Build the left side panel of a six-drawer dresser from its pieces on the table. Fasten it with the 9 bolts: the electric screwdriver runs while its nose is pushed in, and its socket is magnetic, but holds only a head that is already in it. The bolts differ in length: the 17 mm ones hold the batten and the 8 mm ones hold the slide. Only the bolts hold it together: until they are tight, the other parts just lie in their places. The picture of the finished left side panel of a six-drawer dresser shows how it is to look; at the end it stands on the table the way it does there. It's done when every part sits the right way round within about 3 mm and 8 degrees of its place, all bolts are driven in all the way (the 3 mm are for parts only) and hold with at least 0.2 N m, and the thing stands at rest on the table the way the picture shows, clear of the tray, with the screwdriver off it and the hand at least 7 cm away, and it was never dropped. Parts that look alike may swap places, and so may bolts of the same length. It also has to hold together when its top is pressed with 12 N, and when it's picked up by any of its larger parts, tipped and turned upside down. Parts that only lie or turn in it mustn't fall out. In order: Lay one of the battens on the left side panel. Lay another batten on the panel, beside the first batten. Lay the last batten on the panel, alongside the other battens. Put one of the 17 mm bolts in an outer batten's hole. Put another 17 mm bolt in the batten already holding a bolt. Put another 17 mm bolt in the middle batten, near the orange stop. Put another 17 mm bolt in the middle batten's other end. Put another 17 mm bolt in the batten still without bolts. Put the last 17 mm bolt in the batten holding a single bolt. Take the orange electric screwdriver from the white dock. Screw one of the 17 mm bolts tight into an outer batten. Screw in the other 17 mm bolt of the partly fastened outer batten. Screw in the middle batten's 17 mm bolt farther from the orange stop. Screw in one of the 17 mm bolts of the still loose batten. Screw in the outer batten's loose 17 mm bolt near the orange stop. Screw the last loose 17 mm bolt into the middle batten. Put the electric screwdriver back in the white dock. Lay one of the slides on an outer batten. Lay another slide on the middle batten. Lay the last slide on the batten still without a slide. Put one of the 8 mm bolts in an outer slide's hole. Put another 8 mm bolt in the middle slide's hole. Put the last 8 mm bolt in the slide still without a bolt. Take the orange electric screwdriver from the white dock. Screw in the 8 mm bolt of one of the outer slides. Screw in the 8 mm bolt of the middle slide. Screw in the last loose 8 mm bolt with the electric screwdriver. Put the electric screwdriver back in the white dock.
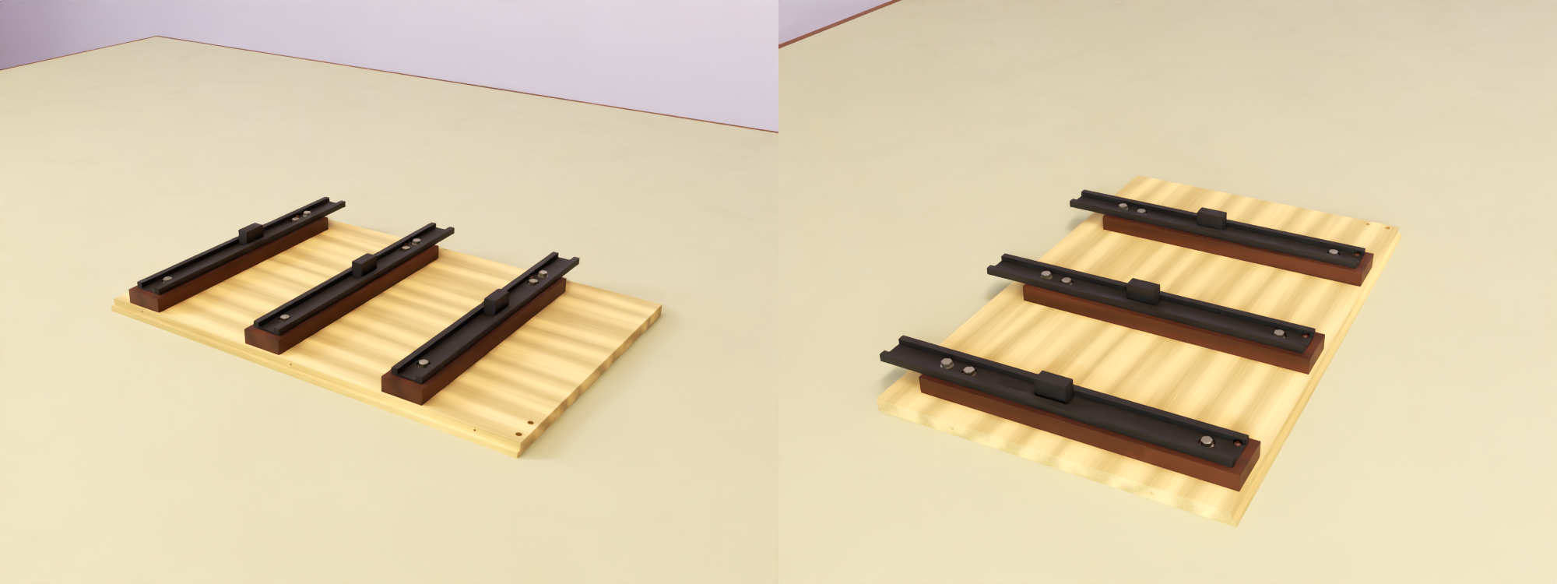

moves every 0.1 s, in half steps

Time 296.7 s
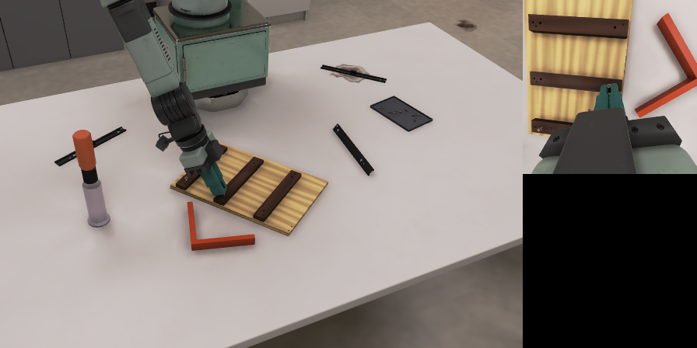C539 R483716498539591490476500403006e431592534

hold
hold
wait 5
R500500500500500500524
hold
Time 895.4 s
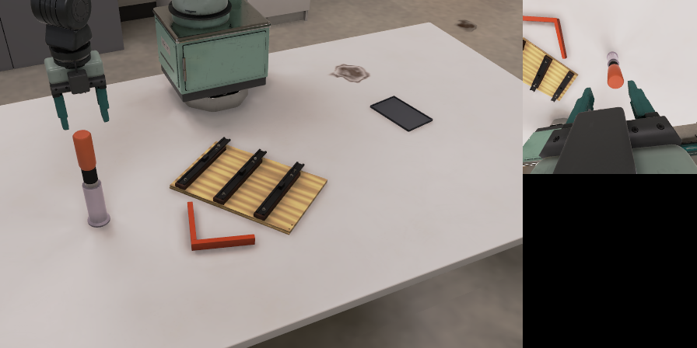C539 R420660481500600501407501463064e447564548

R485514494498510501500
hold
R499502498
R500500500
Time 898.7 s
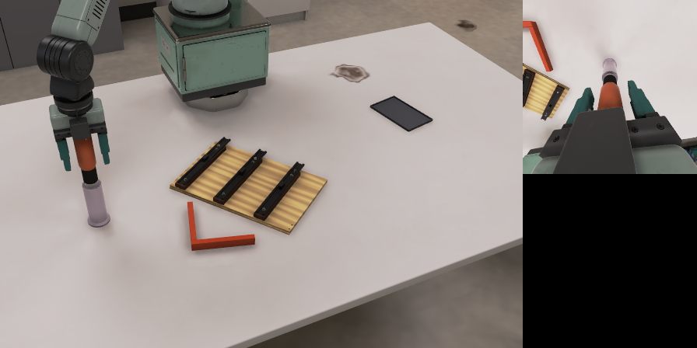C539 R418684480500600500405500468064e443575539

R502504499
hold
R500500500500500500460
R500500500500500500460
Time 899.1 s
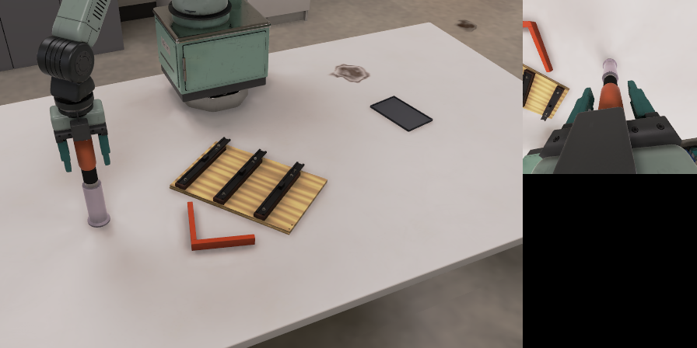C539 R419684480500600500405500468064e443575539

R500500500500500500460
R500500500500500500460
R500500500500500500460
R500500500500500500465
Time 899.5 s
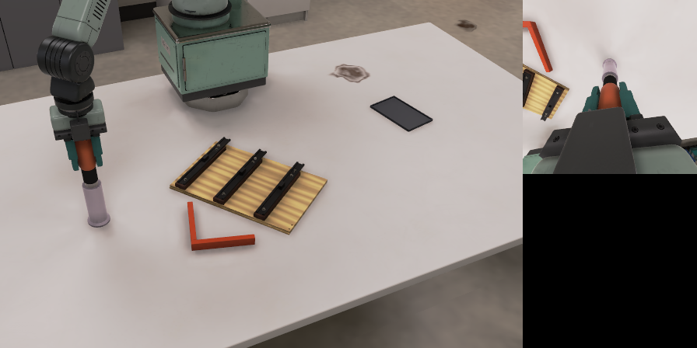C539 R419684480500600500405500468035e444575539

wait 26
R500498500
R500492500
R500482500
R500472500
R498458501
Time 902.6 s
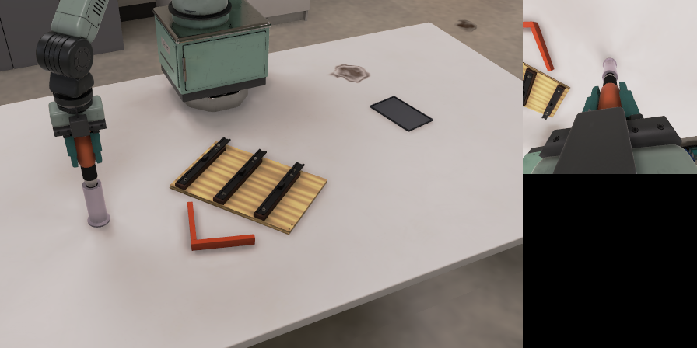C539 R419681480500600500405500468035e444573540

R498446501
R500438500
R500432500
R501426502
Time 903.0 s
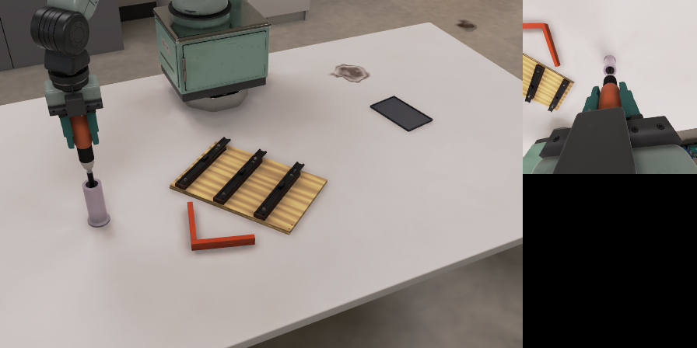C539 R418669480500600500405500467035e445568545

R505424504
R514430513502502499500
R526442527
R541458541502502499500
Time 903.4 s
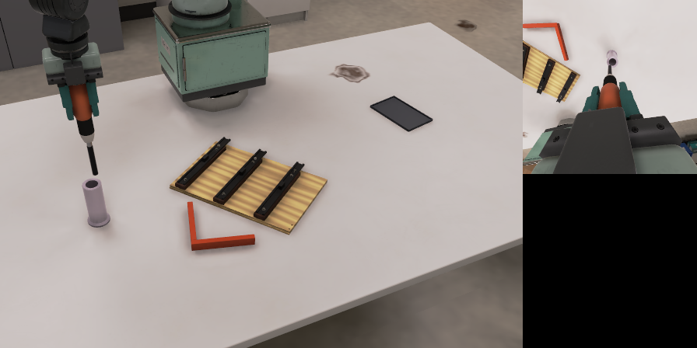C539 R421654483500600501405501468035e448560551

R556472551503502498500
R568486561503502498500
R571494566503504498500
R574502571503504498500
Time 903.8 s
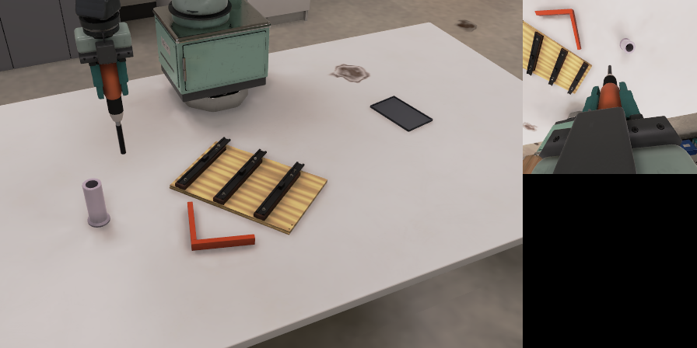C539 R435651496501600502404502471035e455551562

R571508570504504500500
R572514568504504500500
R571518566505504497500
R571522566
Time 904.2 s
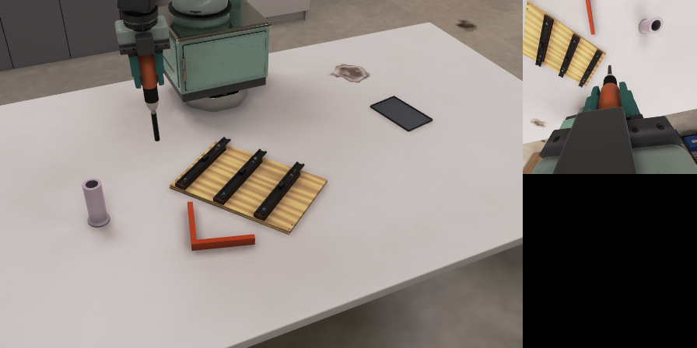C539 R450654511502600505404503473035e461545571

R567526563503504498500
R564532563503504498500
R565538560503504498500
R564542558503502498500
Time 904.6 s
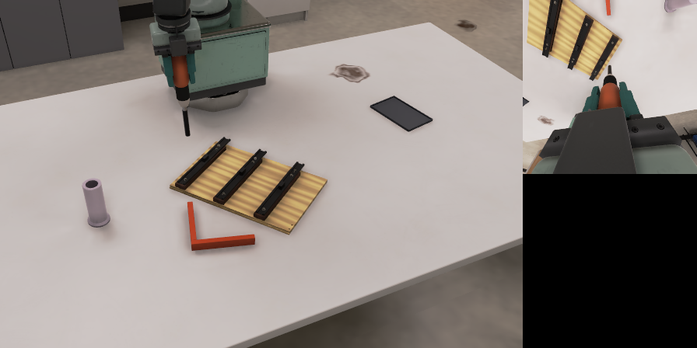C539 R464661524503600507403505476035e466543575

R561544556503502498500
R553544551503504498500
R544542542
R531538531502502499500
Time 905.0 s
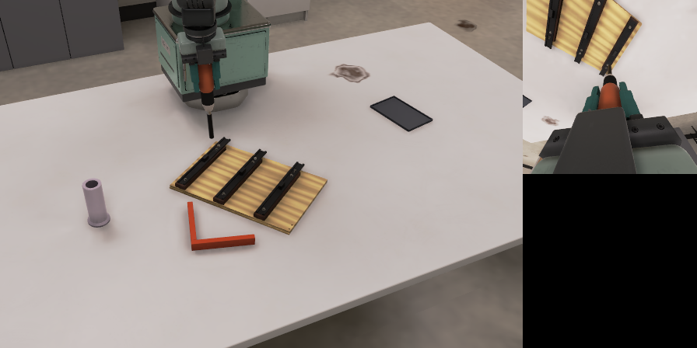C539 R476671535504600509403506478035e470544573

R520528519
R509516509
R503510505
hold
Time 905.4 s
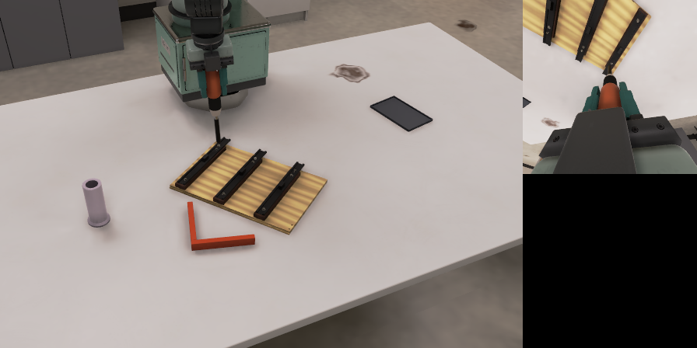C539 R478676538505599509403507479035e471545570

R500500500
hold
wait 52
R500500500
R499502503
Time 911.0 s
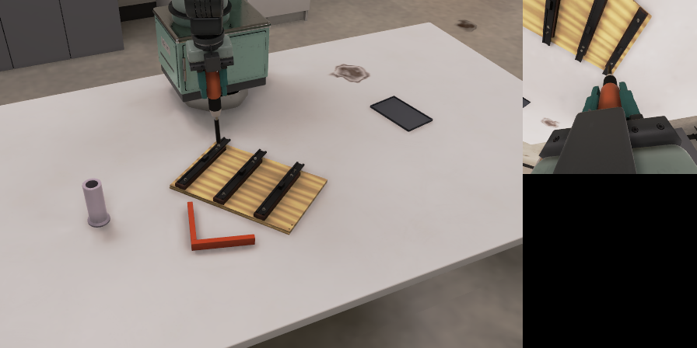C539 R478676538505599509403507479035e471545570

R501504506
R500506509
R501508506
R500508504
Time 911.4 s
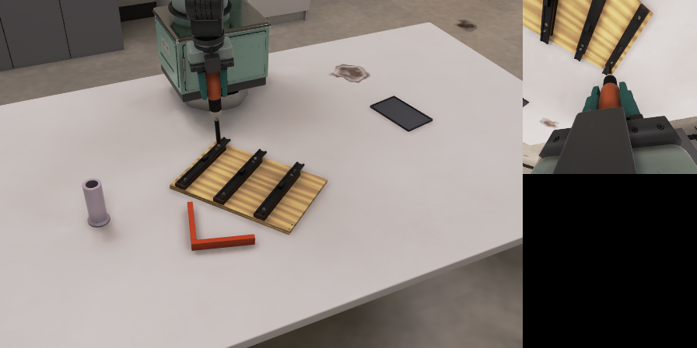C539 R478678539505599509403507479035e471546569

R500506504
R501504502
R500502500
hold
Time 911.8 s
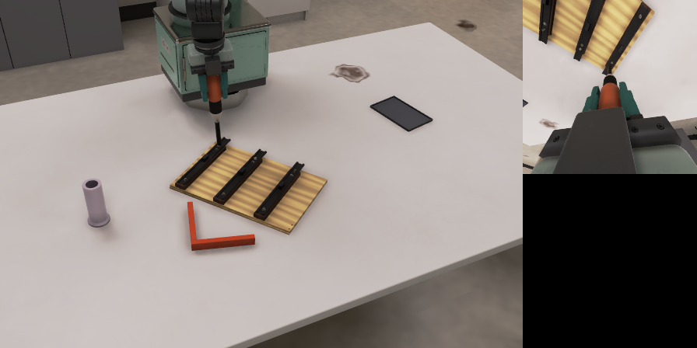C539 R479679539505599509403507479035e471547568

R500500500
hold
hold
hold
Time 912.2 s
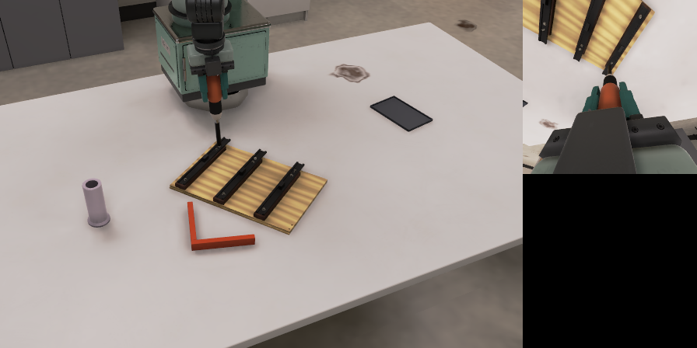C539 R479679539505599509403507479035e471547568

hold
hold
hold
R500500500
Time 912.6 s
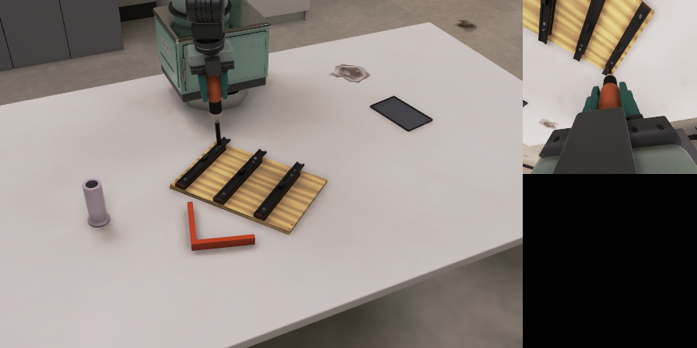C539 R479679539505599509403507479035e471547568

hold
hold
R500500500502500499500
hold
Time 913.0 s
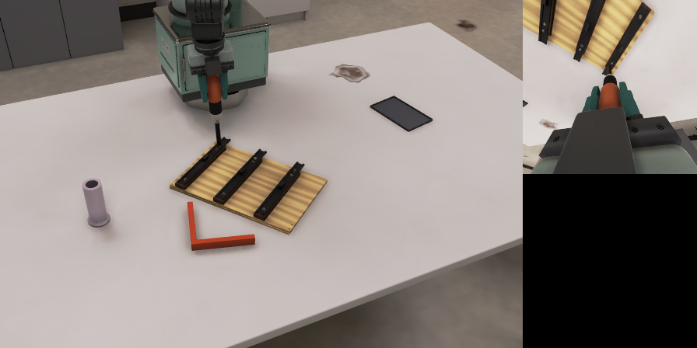C539 R478680539505599509403507479035e471547567

hold
hold
hold
hold
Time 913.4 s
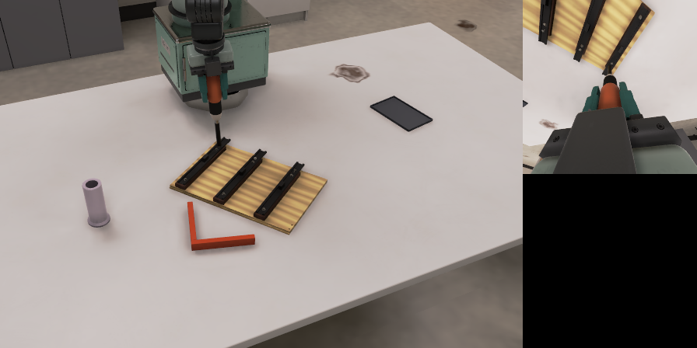C539 R478680539505599509403507479035e471547567

hold
hold
hold
R499500498503500498500
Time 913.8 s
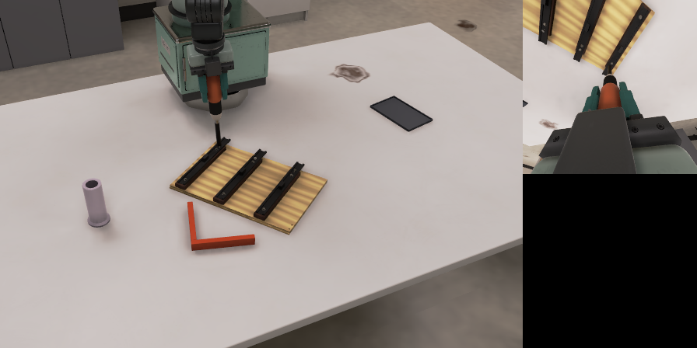C539 R478680539505599509403507479035e471547567

R493502488510500494500
R487504477517500490500
R483510469524500486500
R481514465528500484500
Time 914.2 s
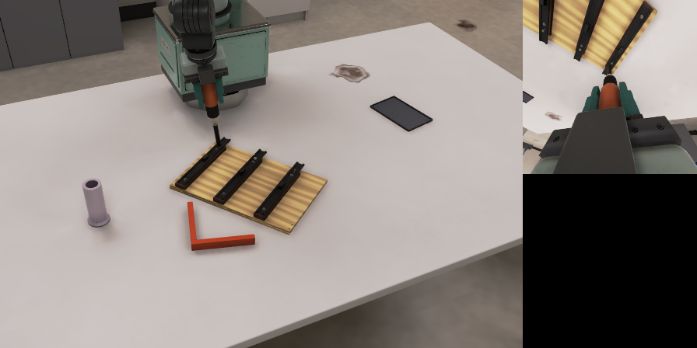C539 R476681535511597521403515480035e466551560

R480518463530500484500
R481520462528500484500
R482524467528500484500
R483524469526500485500
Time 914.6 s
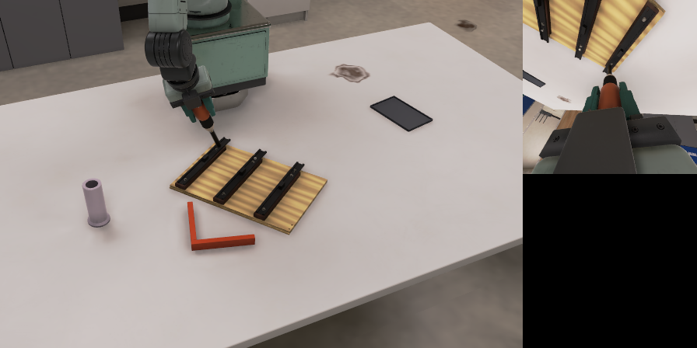C539 R472685527522588542406531485035e459564545

R485522474521500488500
R489520481516496487500
R495514491501480481500
R501506497487462473500
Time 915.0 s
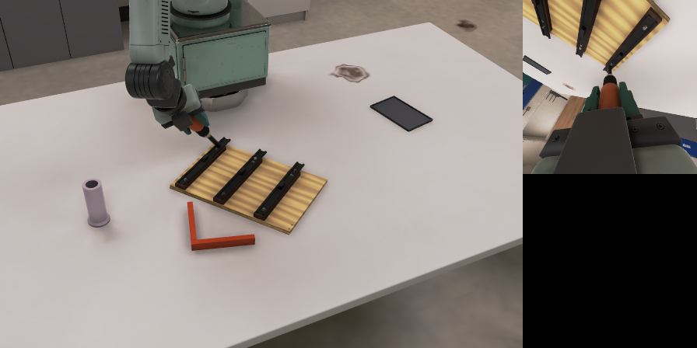C539 R469688523529579554412544484035e453574537

R502500499477444462500
R503500501473432455500
R503500501471426452500
R503500501470424450500
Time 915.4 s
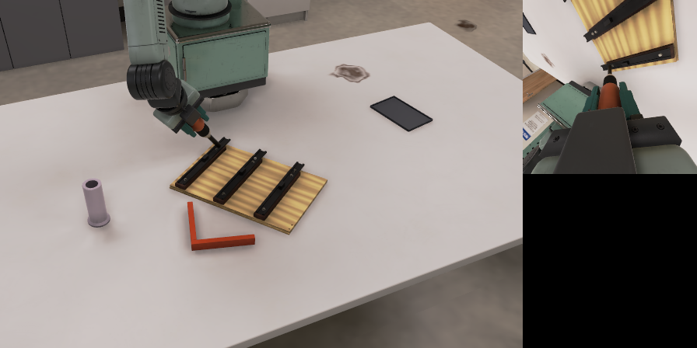C539 R470688523529579554446560441035e447575538

R500500500469426449500
R500500500470428450500
R500500500470426450500
R500502500471428452500
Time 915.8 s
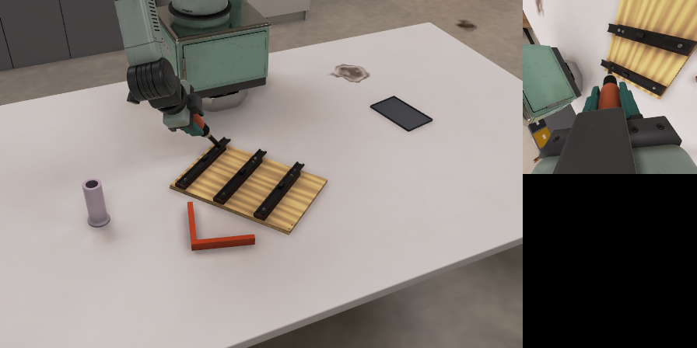C539 R470687523529579554511554416035e438577540

R500502500473436455500
R500500500474444462500
R502498503480464477500
R503496505484482493500
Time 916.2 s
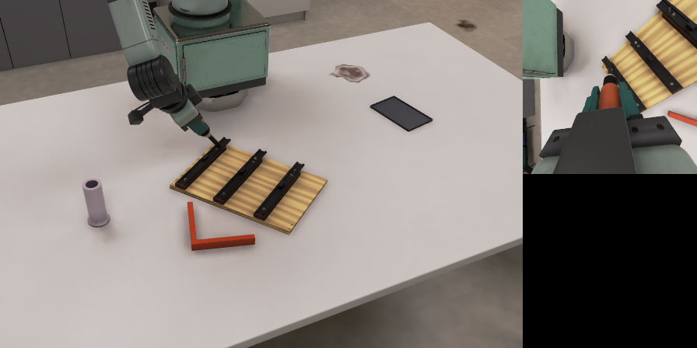C539 R470687524528579554556532423035e431579541

R504494507488494500500
R504494507490500503500
hold
hold
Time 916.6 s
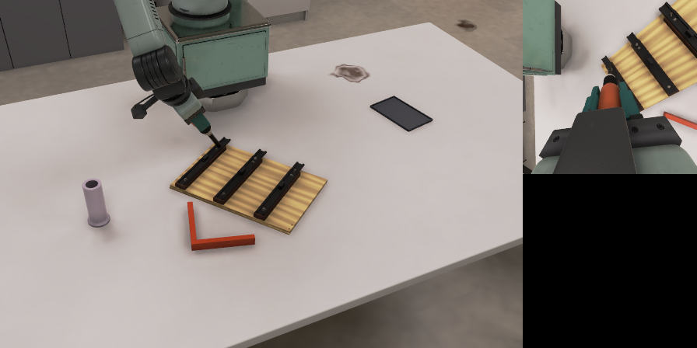C539 R471686525527582550558528423035e432575543

hold
R502500499498500501500
hold
R500500500
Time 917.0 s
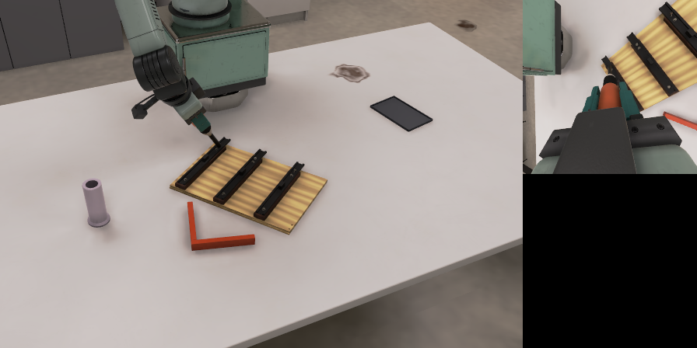C539 R471686525526582550558528423035e432576543

hold
hold
hold
hold
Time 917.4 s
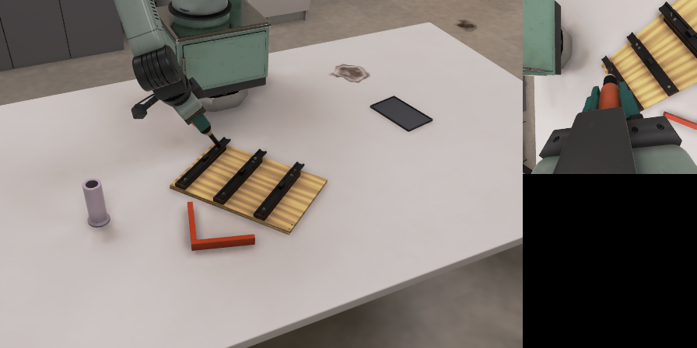C539 R471686525527582550558528423035e432575543

hold
hold
hold
hold
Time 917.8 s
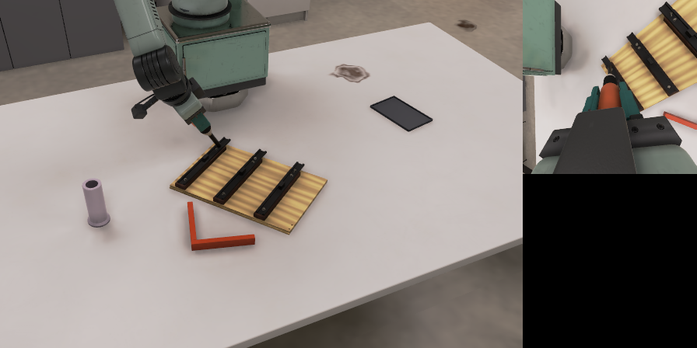C539 R471686525527582550558528423035e432575543

hold
hold
hold
hold
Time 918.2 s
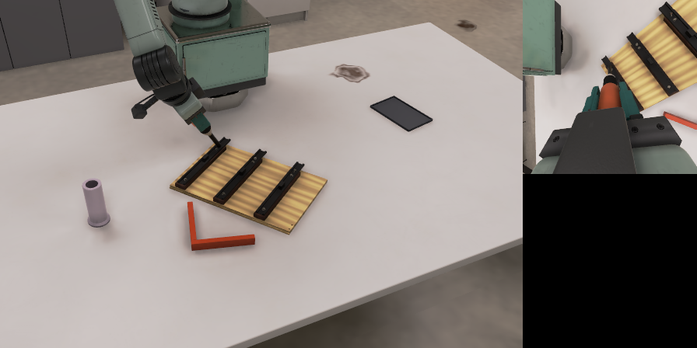C539 R471686525527582550558528423035e432575543

hold
hold
hold
hold
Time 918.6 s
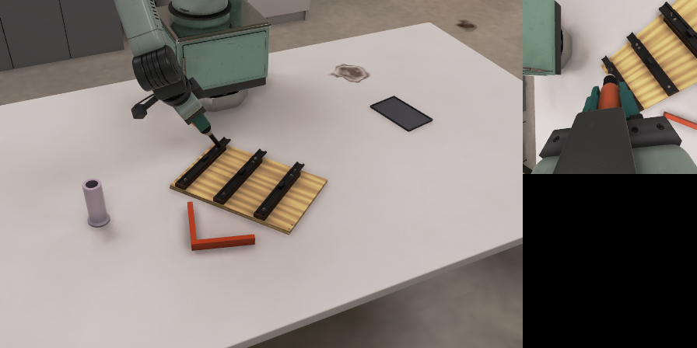C539 R471686525527582550558528423035e432575543

hold
hold
hold
hold
hold
